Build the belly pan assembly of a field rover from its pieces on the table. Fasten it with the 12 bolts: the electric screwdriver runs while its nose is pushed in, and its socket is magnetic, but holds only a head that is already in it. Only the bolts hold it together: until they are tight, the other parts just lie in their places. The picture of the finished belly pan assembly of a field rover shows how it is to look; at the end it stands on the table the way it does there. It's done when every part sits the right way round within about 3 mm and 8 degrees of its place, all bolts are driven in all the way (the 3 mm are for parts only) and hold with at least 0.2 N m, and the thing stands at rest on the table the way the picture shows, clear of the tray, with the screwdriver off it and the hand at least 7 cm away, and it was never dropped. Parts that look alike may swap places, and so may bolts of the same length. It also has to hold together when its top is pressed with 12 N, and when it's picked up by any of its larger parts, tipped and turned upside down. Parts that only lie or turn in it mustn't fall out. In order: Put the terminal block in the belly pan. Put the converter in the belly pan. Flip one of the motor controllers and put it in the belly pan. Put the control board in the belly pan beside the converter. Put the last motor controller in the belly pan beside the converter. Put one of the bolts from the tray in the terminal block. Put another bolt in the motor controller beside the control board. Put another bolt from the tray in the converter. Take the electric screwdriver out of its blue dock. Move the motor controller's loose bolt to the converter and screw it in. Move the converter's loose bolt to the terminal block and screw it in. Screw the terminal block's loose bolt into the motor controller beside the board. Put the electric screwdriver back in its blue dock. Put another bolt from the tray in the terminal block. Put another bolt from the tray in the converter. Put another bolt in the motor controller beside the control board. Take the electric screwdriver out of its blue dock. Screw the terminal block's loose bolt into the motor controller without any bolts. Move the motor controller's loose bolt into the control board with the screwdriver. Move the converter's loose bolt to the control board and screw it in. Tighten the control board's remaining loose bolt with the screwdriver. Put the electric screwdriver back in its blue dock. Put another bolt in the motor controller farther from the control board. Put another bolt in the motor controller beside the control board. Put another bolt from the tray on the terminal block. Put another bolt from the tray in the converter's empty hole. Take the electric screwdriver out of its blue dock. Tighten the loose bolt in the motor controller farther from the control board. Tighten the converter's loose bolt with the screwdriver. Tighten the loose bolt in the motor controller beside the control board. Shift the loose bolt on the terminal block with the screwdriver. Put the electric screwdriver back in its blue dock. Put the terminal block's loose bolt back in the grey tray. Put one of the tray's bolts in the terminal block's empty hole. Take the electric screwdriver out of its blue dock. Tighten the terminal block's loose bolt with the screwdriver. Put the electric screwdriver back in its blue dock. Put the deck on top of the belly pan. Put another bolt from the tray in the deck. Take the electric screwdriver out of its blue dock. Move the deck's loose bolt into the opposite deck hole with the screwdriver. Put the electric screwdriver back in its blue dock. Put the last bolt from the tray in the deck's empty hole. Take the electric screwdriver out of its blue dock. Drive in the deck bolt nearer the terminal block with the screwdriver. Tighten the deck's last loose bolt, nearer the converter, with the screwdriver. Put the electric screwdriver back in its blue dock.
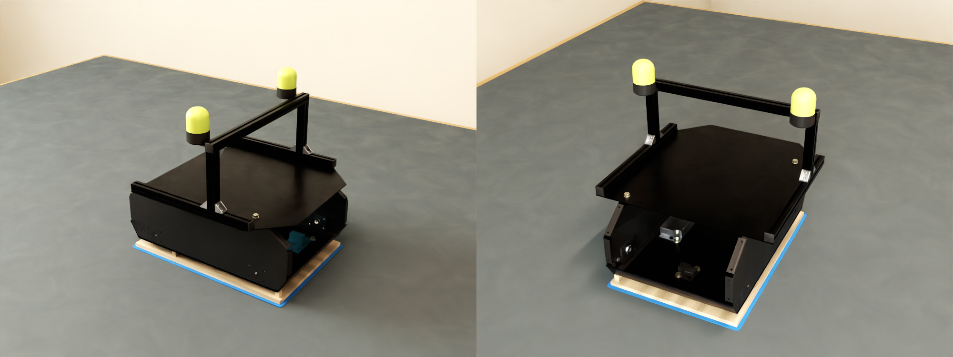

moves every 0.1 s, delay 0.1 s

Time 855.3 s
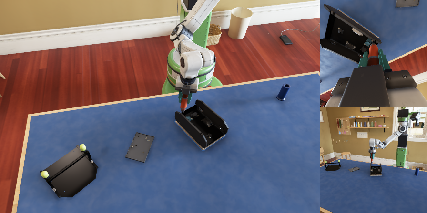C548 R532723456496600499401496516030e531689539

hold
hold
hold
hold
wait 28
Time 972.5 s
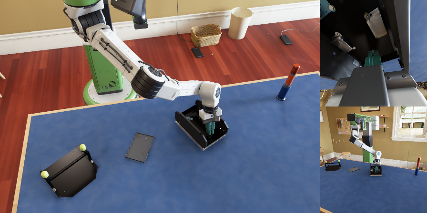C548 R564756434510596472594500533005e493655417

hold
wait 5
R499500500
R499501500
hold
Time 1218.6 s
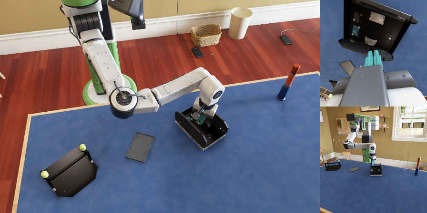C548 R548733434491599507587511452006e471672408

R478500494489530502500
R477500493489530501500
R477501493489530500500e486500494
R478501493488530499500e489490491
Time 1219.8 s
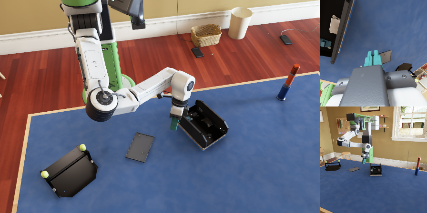C548 R516734423485594470467466412006e453662397

R474503492487528491500e490491495
R474505493487528490500e488499497
R474506494487527490500e490498497
R474507495487527489500e489502499
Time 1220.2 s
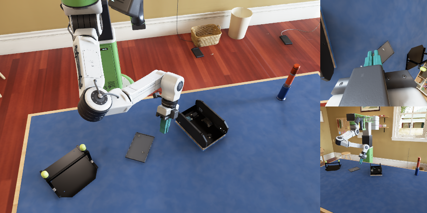C548 R505736420484590459431460440006e448660395

R473508495487527488500e485510500
R472512496487526487500e488508500
R473515496487525486500e489510501
R474518496487525486500
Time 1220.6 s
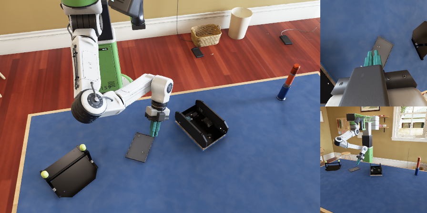C548 R493741418483584448408468479006e443664395

R473522496487525485500
R473524496486524484500
R474525497486523484500
R479524498489518486500
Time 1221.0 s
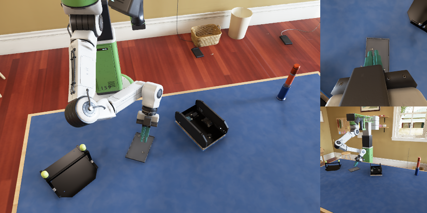C548 R483750417481578440402487514006e435674398

R487523499493510492500e484524513
R494520499497504497500e488520512
R498514500499502499500e491515510
R500507500
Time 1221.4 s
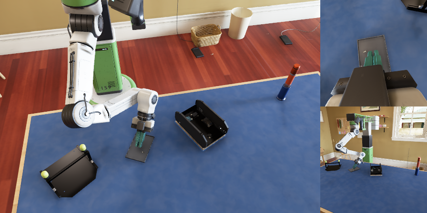C548 R478759416480574436404499528006e428685404

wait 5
R500500500500500500515
R500500500500500500504
hold
hold
hold
hold
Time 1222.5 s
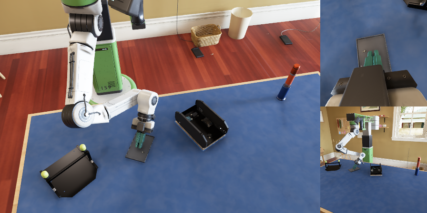C548 R478760416480574436404499529006e427687405

hold
hold
hold
hold
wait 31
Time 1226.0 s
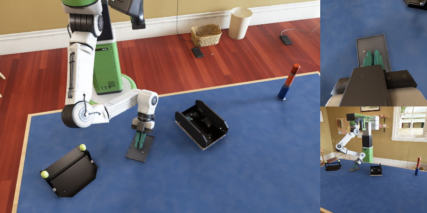C548 R478760416480574436404499529010e427687405

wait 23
R500499500
R499491501503500498500
R498480502507500496500
R498480504514501492500
R497489507523502488503
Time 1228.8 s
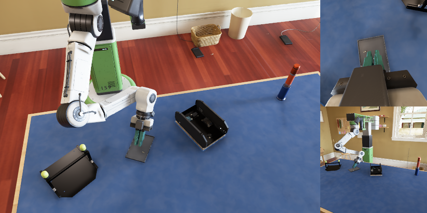C548 R478754417485582445404502529010e419683403

R496495508528502486500e436493511
R496497508529502486500e431503524
R496497507529502485500
R496497506529502485496
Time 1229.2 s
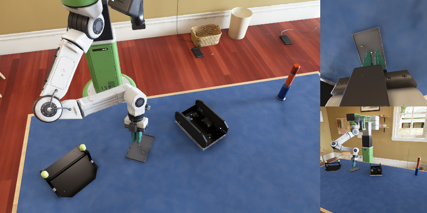C548 R476752420503599484407508535013e393681411

R495498506529502486500
R494498505530503487500
R494497505531503487506
R494497504531502488500
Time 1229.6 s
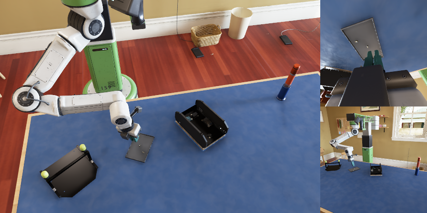C548 R474751423522594526410509542008e378676417

R494498504530502488500
R494499504530502488500
R495500503531502489500
R496502502530501489500
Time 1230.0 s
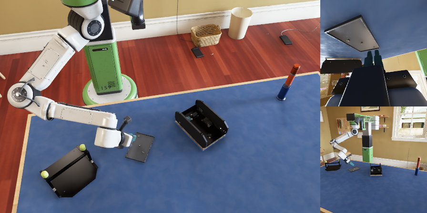C548 R472751424536573558412506548009e375677420

R499508501524500491500
R503515498516500494500
R504513498508500497500
hold
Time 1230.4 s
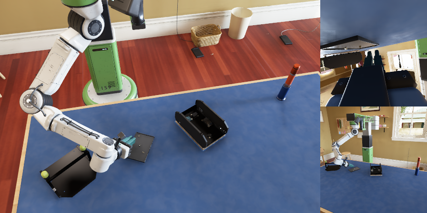C548 R472755423544547576413501550009e382687422

hold
R499501500500500501500
hold
R500500500
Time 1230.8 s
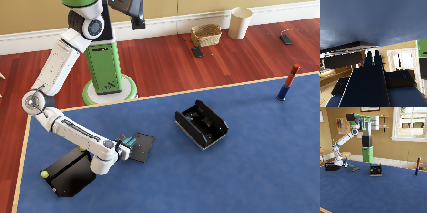C548 R472756423544547577413500550009e384689422

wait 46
R501500500
R506500498
R512500495500501500500
R515501493500502500500
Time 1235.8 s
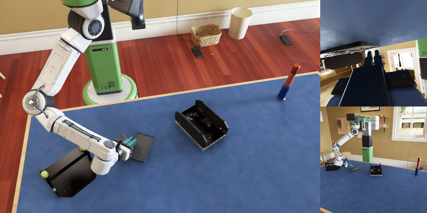C548 R474756422544547577413500550009e386689421

R514501493500503500500
R512501494
R509502496
R505503498
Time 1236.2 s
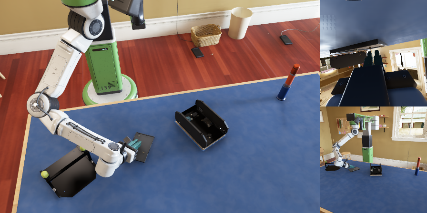C548 R479756420546547576415500552009e390691419

R501504500
R500504500
R500504501
R500503501
